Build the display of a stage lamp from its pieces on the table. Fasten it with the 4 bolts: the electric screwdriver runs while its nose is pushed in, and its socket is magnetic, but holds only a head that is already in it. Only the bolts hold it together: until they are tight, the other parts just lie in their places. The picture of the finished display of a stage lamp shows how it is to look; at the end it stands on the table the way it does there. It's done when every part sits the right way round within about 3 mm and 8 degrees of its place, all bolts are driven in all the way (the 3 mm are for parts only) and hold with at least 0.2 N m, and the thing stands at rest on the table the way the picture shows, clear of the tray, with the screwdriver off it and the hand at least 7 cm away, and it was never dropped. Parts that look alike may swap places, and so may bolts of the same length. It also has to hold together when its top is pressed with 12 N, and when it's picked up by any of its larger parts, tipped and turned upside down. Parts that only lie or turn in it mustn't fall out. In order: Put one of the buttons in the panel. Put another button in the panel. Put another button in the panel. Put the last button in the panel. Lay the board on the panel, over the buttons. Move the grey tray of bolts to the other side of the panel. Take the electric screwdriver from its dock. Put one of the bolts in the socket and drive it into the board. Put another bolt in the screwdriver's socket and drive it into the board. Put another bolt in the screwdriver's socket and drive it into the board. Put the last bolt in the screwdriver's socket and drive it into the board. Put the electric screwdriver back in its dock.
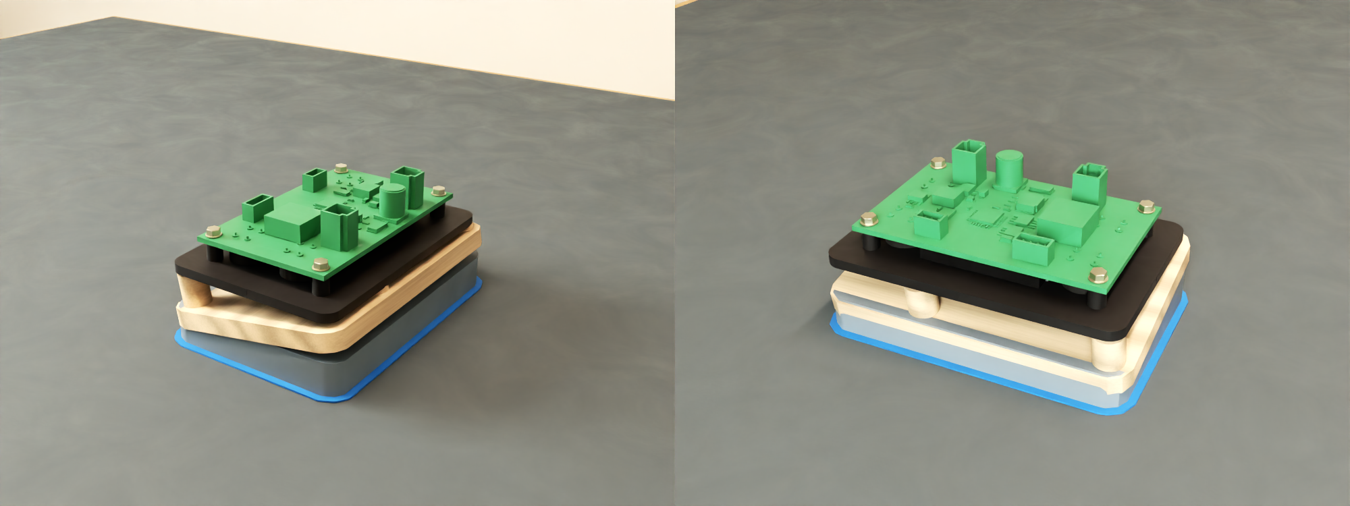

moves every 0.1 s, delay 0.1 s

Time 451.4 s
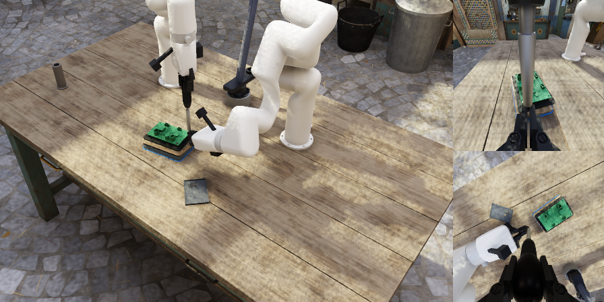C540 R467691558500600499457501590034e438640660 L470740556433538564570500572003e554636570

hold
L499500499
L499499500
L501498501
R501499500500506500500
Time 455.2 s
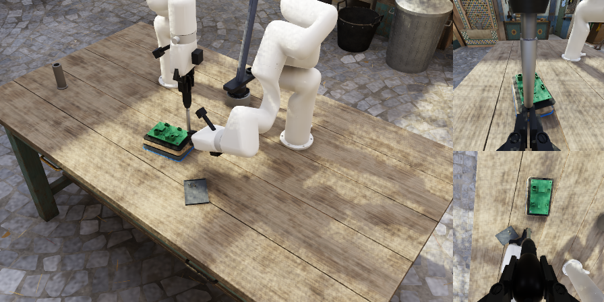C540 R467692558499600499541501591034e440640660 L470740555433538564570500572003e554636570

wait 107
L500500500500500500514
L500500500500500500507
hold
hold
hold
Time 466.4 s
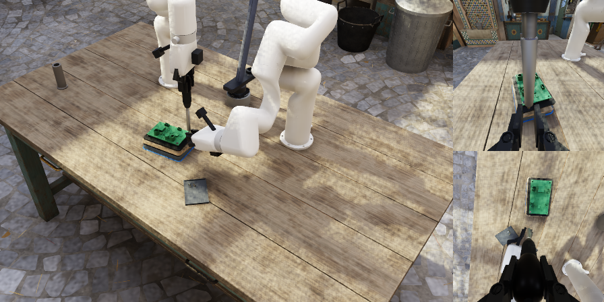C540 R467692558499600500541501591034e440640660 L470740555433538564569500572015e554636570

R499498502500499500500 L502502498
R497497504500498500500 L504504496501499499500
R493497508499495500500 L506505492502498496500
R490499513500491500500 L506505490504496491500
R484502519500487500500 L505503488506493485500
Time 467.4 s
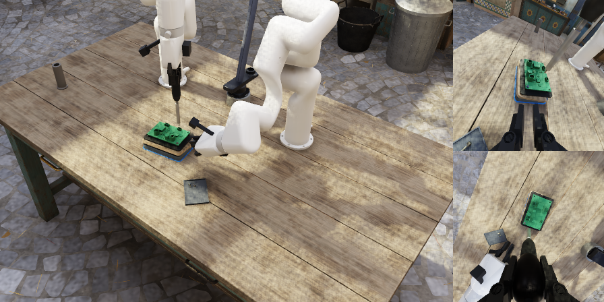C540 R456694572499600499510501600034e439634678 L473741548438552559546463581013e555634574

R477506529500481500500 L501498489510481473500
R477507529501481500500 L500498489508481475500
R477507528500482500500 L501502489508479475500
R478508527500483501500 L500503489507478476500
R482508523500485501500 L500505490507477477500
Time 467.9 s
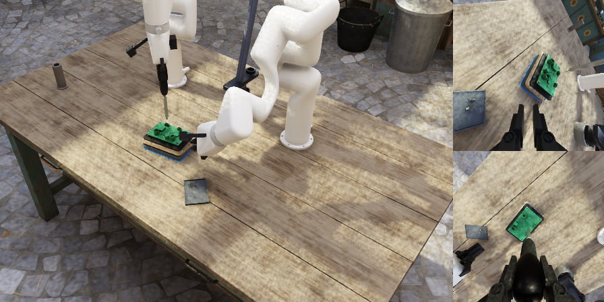C540 R444698587500600499475501597034e442632695 L474740542448570550492438578013e557633579

R486510520501488500500 L500504490506476478500
R490511514500491500500 L501505489505474478500
R494513507500495500500 L500505488504474478500
R497512503 L500506489504474479500
R499511502 L501506490503473480500
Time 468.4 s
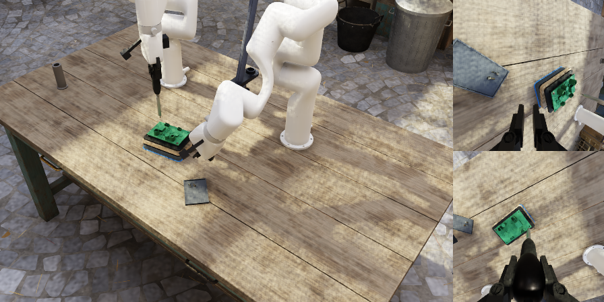C540 R437704596500600498457501590034e443632703 L474743536460583538437445555013e556633580

R500508500500499500500 L501506490502472481500
R500505500 L500507491501472482500
R500502500 L501509492500470483500
L501509493499470484500
L501509492498470485500
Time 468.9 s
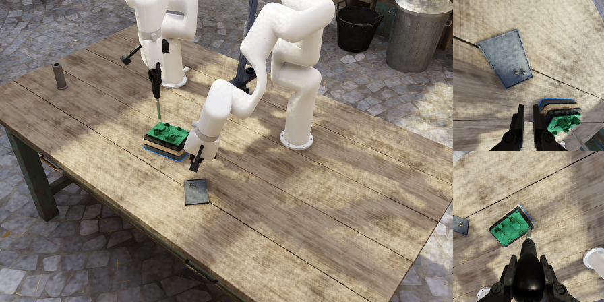C540 R436709596500600499456501590034e443632703 L474747531474593525405471511013e554634578

L501511492497469485500
L500509492496469487500
L500510493496469488500
L500510492495470489500
L501511493494471490500
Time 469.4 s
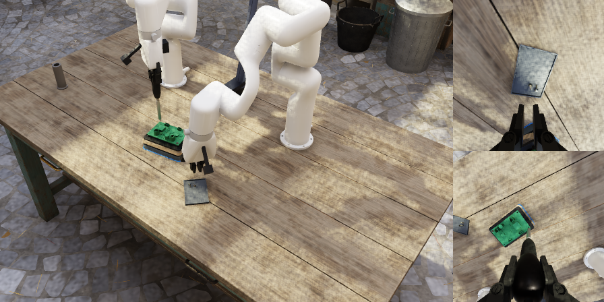C540 R437708596500600499456501590034e443632703 L475752527489599510409494458013e551635576

L501514495495477492500
L500517496496483495500
L501520498497489497500
L500520499
L501517499
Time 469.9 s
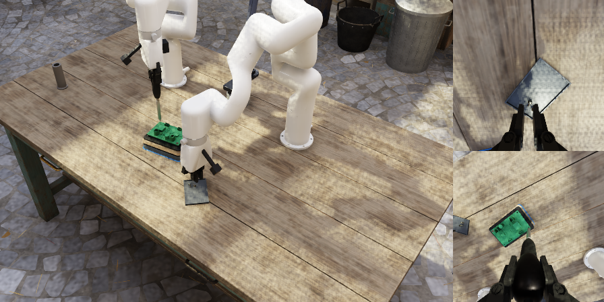C540 R437708596500600499456501590034e443632703 L475760524499600500431500428013e545637572

L500511500500500500500
L499504500
L500502500
hold
hold
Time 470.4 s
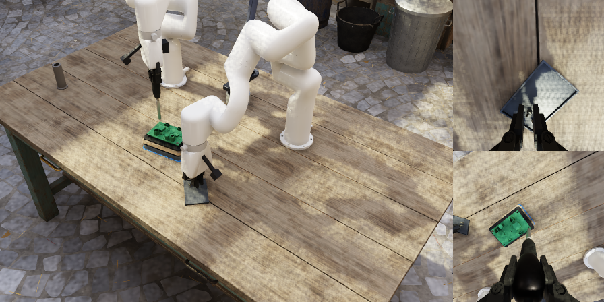C540 R437708596500600499456501590034e443632703 L475765524500600500432500427013e543639569

hold
hold
hold
hold
hold
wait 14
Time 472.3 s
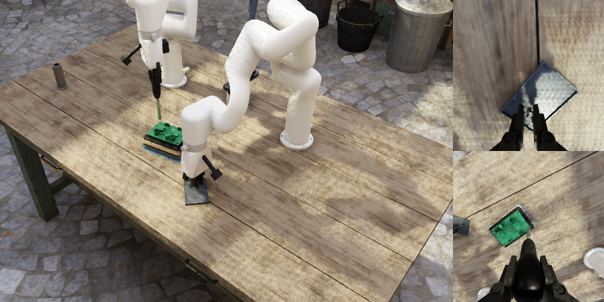C540 R437708596500600499456501590034e443632703 L475765524500600500432500427013e543639569

hold
hold
hold
hold
hold
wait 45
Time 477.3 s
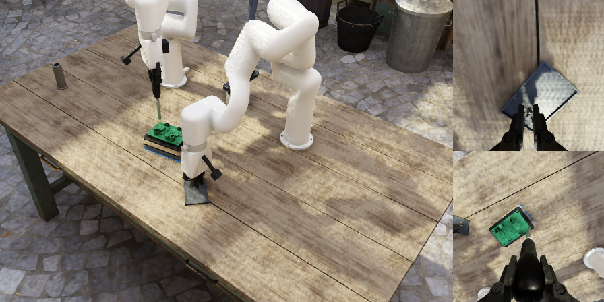C540 R437708596500600499456501590034e443632703 L475765524500600500432500427013e543639569

hold
hold
hold
hold
hold
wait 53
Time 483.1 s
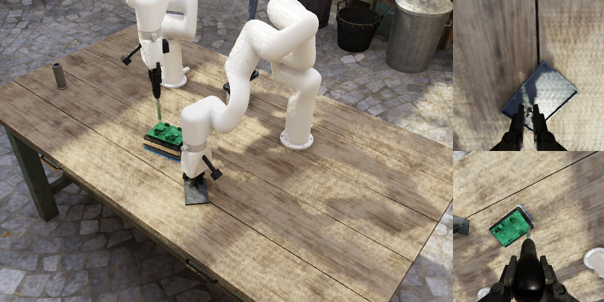C540 R437708596500600499456501590034e443632703 L475765524500600500432500427013e543639569

hold
hold
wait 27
L499501500
L498503500500501500500
L498505499500502500500
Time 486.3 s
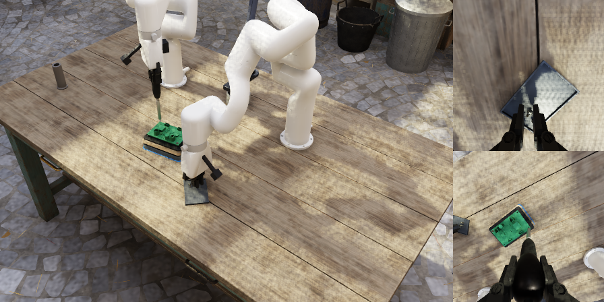C540 R437708596500600499456501590034e443632703 L475765524500600500432500427013e543639569

L499506499
L500506499
L500505500
L500504500
hold
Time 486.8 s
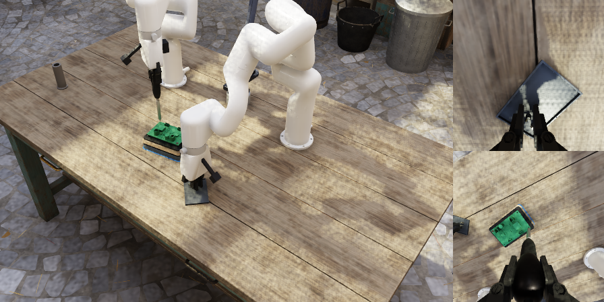C540 R437708596500600499456501590034e443632703 L474768524500600500430500428013e541640567

L501502500
L500501500500500500494
hold
hold
L500500500
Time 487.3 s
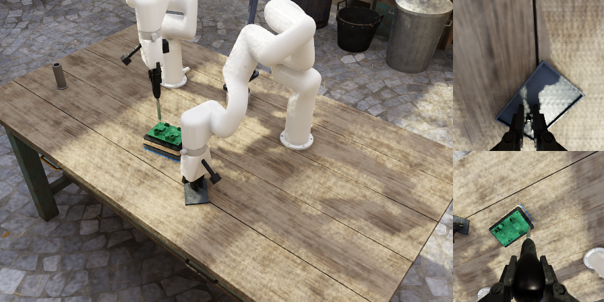C540 R437708596500600499456501590034e443632703 L474769524500600500430500428011e541640567

hold
hold
L500500500500500500497
hold
hold
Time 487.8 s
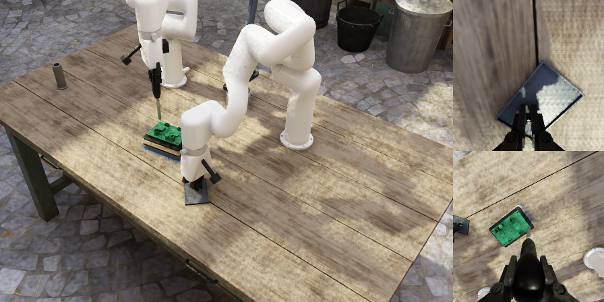C540 R437708596500600499456501590034e443632703 L474769524500600500430500428008e541640567

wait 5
L500497500
L501494499500502500500
L501492498500508500500
L502493496500515500500
L501494494500524500500
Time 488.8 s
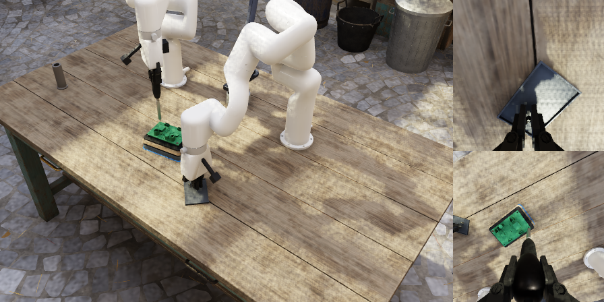C540 R437708596500600499456501590034e443632703 L475767524500600500427500432008e542639568

L502497493500529500500
L504502494500527500500
L503505496500521500500
L501506498500512500500
L500506499
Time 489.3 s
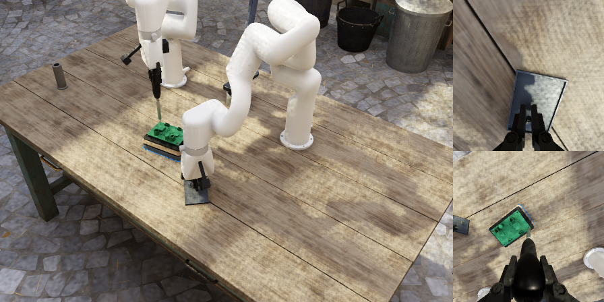C540 R437708596500600499456501590034e443632703 L476766521500600500405500469008e543639566

L500505498
L500504500
L500502500500500500500
L500501500500500500505
hold
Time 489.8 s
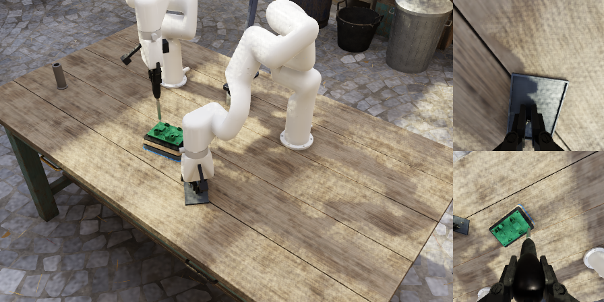C540 R437708596500600499456501590034e443632703 L476769520500600500404500473008e542640565

hold
hold
hold
hold
hold
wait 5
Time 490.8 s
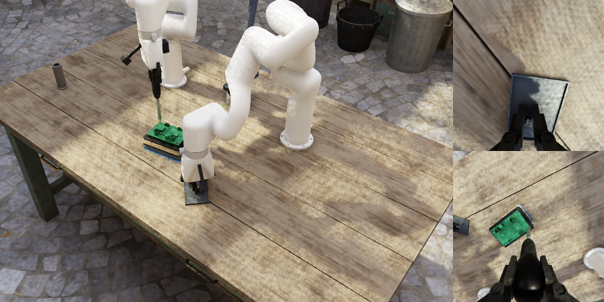C540 R437708596500600499456501590034e443632703 L476769520500600500404500473014e542640564

hold
hold
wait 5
L500499501500501500500
L500498502501503500500
L500498504503507500500
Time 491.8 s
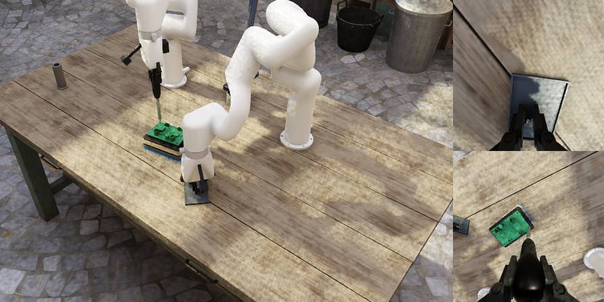C540 R437708596500600499456501590034e443632703 L476769520500600500404500473014e542640565

L500499505505509500500
L499500508506511500500
L499500508506512500500
L499499508506512501500
L500500508505512501500
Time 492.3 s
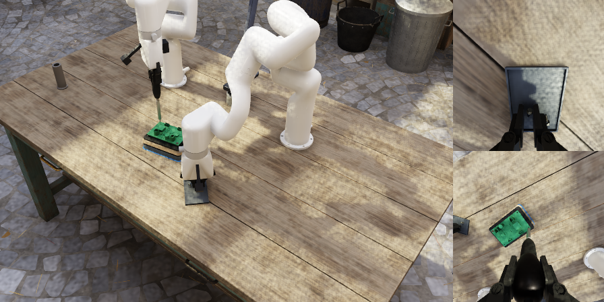C540 R437708596500600499456501590034e443632703 L476768524500600508400501490014e543641563

L500501508505511501500
L499501505504508500500
L500501502502504500500
hold
hold
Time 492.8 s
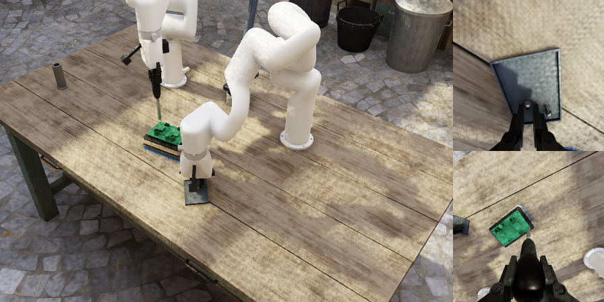C540 R437708596500600499456501590034e443632703 L475768527501599515400500507014e543641562

L500501499
hold
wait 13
L500500500501500500493
L500500500501500500493
L500501500500500500493
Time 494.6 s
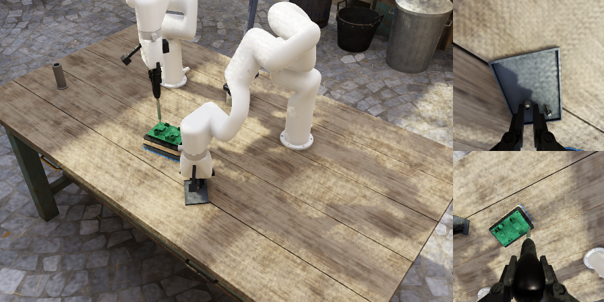C540 R437708596500600499456501590034e443632703 L476769527501599515400500507014e543641561

hold
hold
L500501500500500500488
hold
L500500500
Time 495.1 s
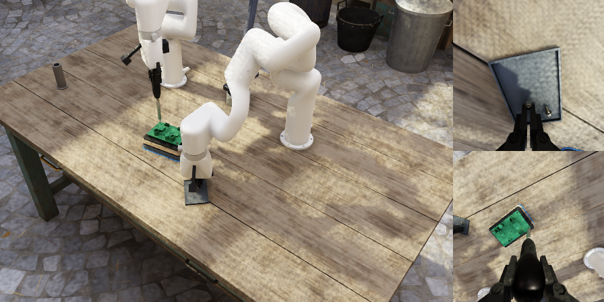C540 R437708596500600499456501590034e443632703 L475769527501599515400500507004e543641561

hold
hold
hold
hold
hold
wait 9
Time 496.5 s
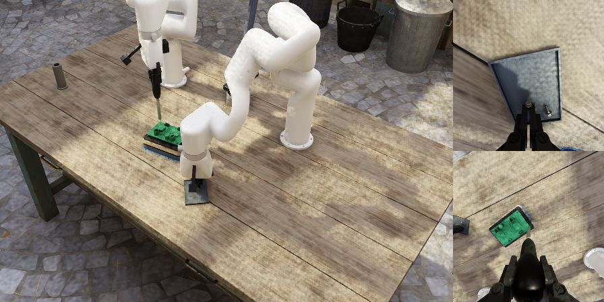C540 R437708596500600499456501590034e443632703 L475769527501599515400500507003e543641561

hold
hold
hold
hold
hold
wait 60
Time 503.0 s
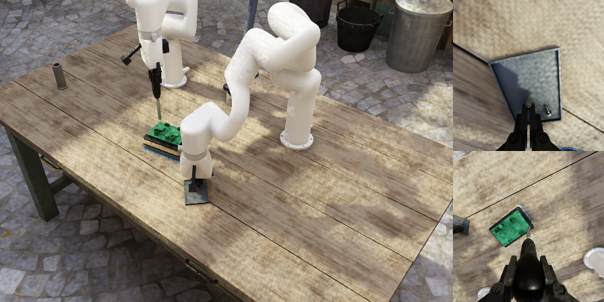C540 R437708596500600499456501590034e443632703 L475769527501599515400500507003e543641561

hold
hold
hold
hold
hold
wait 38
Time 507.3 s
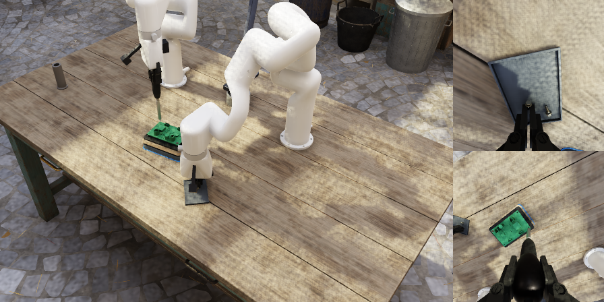C540 R437708596500600499456501590034e443632703 L475769527501599515400500507003e543641561

hold
hold
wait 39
R500500500
R500501500
R500502500
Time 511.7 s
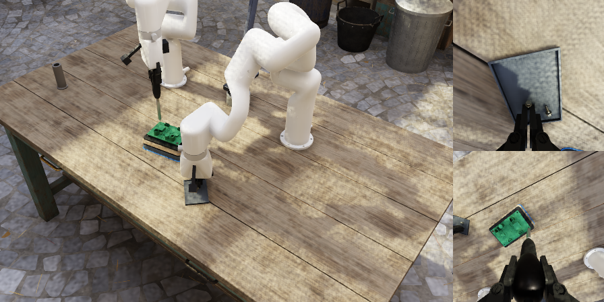C540 R437709596500600499456501590034e443632703 L475769527501599515400500507003e543641561

R500503500
R499503500
R499502500
R500501500
hold
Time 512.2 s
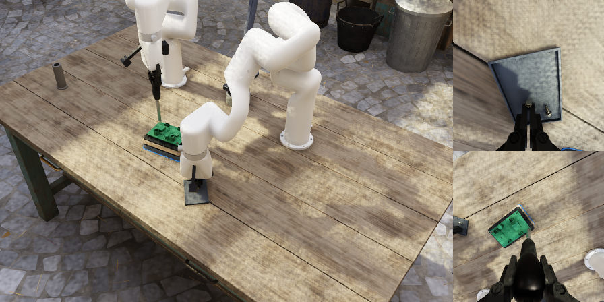C540 R436710596500600499456501590034e443632702 L475769527501599515400500507003e543641561

hold
R500499500
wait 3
R500501500
R500503500
R500506500
R500506500
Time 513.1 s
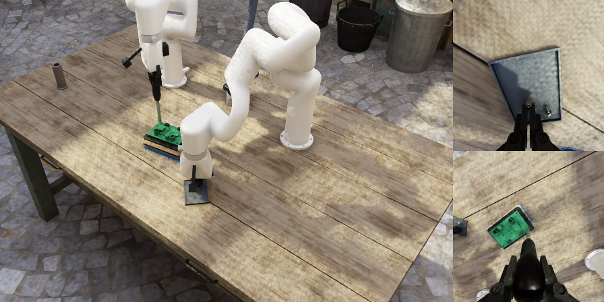C540 R436711596500600499456501590034e443632702 L475769527501599515400500507003e543641561

R500506500
R500507500
R500506500
R500506501
hold
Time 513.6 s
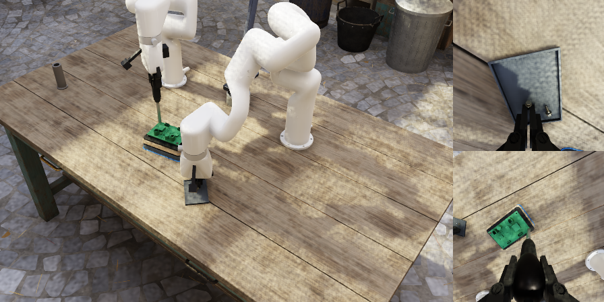C540 R436713596500600499456500590034e443632701 L475769527501599515400500507003e543641561

hold
R500506501
hold
hold
R500506501
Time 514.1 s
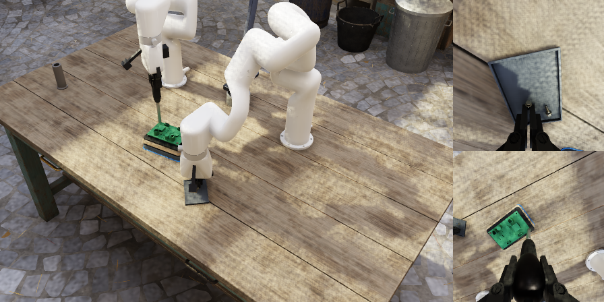C540 R436713596500600499456501590034e443632701 L475769527501599515400500507003e543641561

hold
R500506501
hold
R500506501
hold
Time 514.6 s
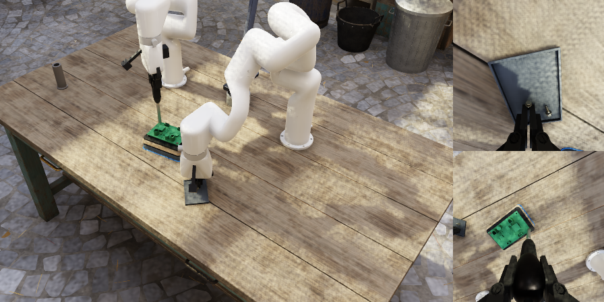C540 R436713596500600499456501590034e443632701 L475769527501599515400500507003e543641561

R500507501
hold
hold
hold
hold
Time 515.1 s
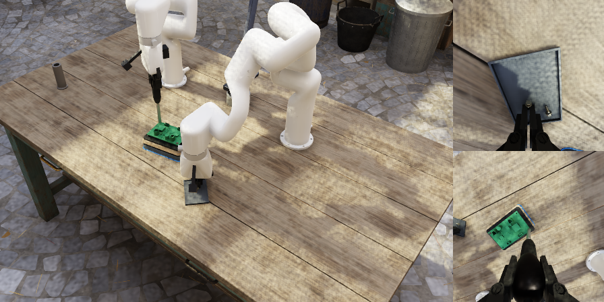C540 R436713596500600499456501590034e443632701 L475769527501599515400500507003e543641561

hold
hold
R500507501
hold
hold
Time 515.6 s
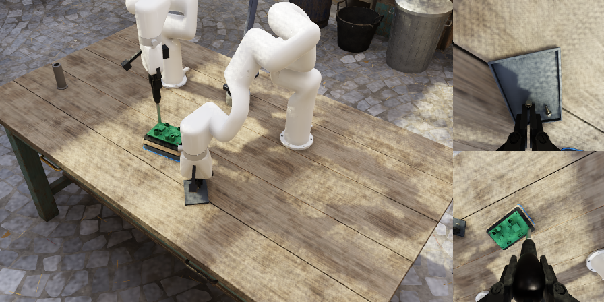C540 R436713596500600499456501590034e443632701 L475769527501599515400500507003e543641561

hold
hold
hold
R500507502
hold
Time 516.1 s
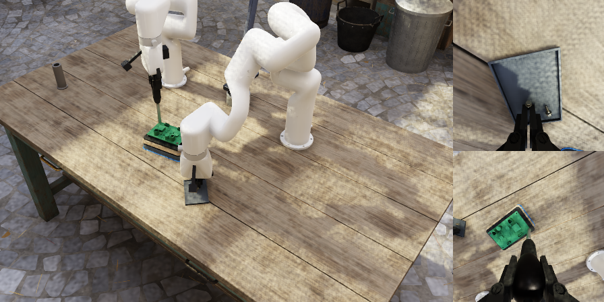C540 R436714596500600499456501590034e443632701 L475769527501599515400500507003e543641561

hold
hold
hold
hold
R500507501
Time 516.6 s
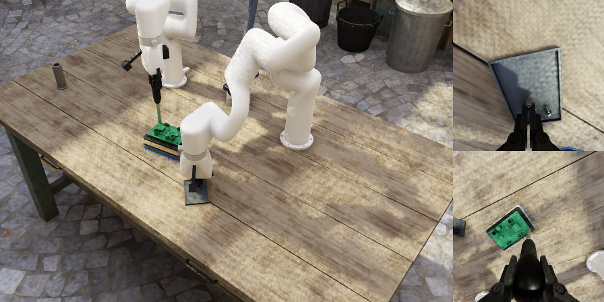C540 R436714596500600499455501589034e443632701 L475769527501599515400500507003e543641561

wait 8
R500506501
hold
hold
hold
hold
hold
Re491500502
hold
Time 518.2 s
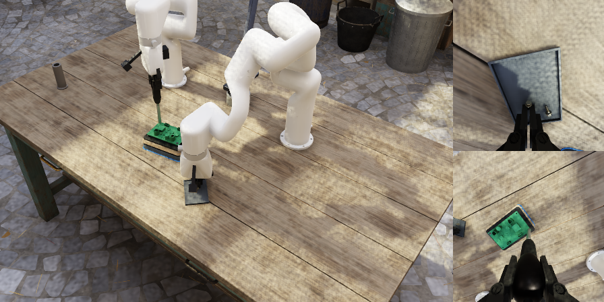C540 R436714596500600499456501590034e443632701 L475769527501599515400500507003e543641561

hold
hold
hold
hold
hold
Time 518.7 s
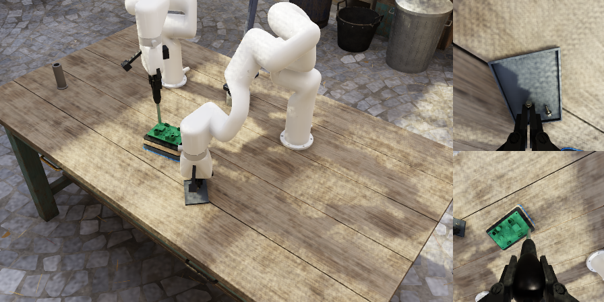C540 R436714596500600499456501590034e441632701 L475769527501599515400500507003e543641561

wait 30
R500503502 L500497500
R500498502 L500493500
R501490501 L500486500
R502482499 L500481501501502501500
R507469492 L499478503502506504500
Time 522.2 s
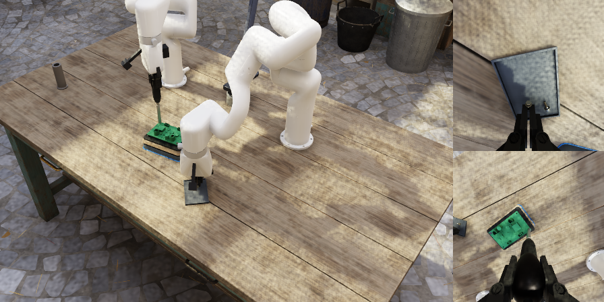C540 R436713596500600498456501590034e441632702 L476766527501599515400500507003e544640563

R511464484 L499479505504511506500
R519466476 L499484509505517510500
R524467469 L499489510506522513500
R530473465 L499494513506525516500
R532477461 L498494512506527519500
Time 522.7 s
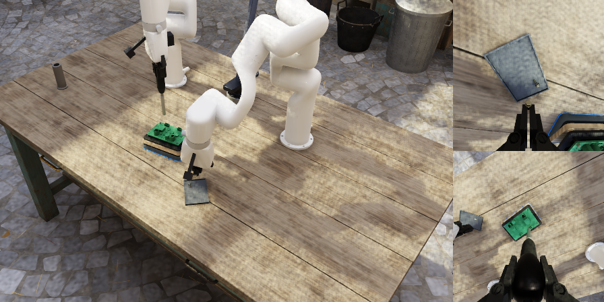C540 R444696587500600499456501590034e440632694 L475756530491597522406485530003e550637569

R534485459 L497495513504527520500
R533491457 L497495513503526521500
R531498460500501500500 L497495514502526522500
R527502465 L498495512501525522500
R520504474 L498495513500524523500
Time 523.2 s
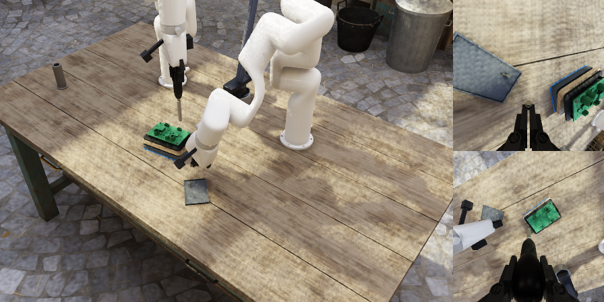C540 R461690566500600500456500590034e440636670 L473753537472589537442454567003e553635571

R514503482 L498495514499524524500
R507501491 L497494512498523525500
L497494513497522525500
L498494514496522527500
L498494514495520528500
